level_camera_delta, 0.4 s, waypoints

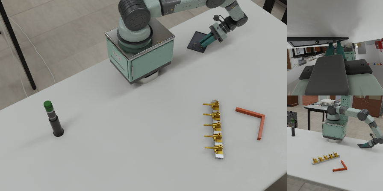R 319 1249 1329, -78 57 -27, 32 0 -95, 13. Camera 1276, 0 79 61, 100 0 0

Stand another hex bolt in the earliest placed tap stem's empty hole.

R500506500
